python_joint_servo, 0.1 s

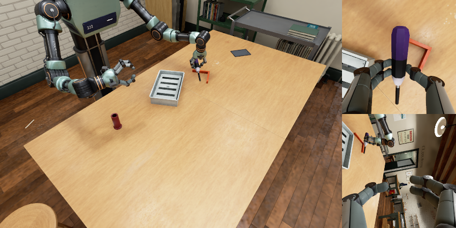R joints 19 24 93 108 -69 -60, 584 -155 364, 35 94 4, 11 -8 99, 40, tips 0 -29 129, 12 28 131, -12 28 131. L joints 40 14 59 -1 -110 -143, 566 400 111, -19 16 -97, 68 74 -1, 24, tips 0 21 145, 12 -21 146, -12 -21 146. Torso joints 739. Base. Camera 1213 -624 877, -46 52 -72, 76 65 -1
right.servo_j([0.338, 0.422, 1.625, 1.889, -1.205, -1.041])
right.gripper.move(0.040)
right.move_thumb(0.000, -0.029, 0.129)
right.move_index(0.012, 0.028, 0.131)
right.move_middle(-0.012, 0.028, 0.131)
left.servo_j([0.706, 0.243, 1.037, -0.017, -1.919, -2.492])
left.gripper.move(0.024)
left.move_thumb(0.000, 0.021, 0.145)
left.move_index(0.012, -0.021, 0.146)
left.move_middle(-0.012, -0.021, 0.146)
torso.move(0.739)
base.move(0.000, 0.000, 0.000)

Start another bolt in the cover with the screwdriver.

right.servo_j([0.338, 0.423, 1.626, 1.890, -1.204, -1.041])
right.gripper.move(0.041)
right.move_index(0.012, 0.028, 0.130)
left.servo_j([0.704, 0.295, 1.033, 0.138, -1.925, -2.294])
left.gripper.move(0.010)
left.move_thumb(0.000, -0.002, 0.136)
left.move_index(0.012, -0.003, 0.139)
left.move_middle(-0.012, -0.003, 0.139)
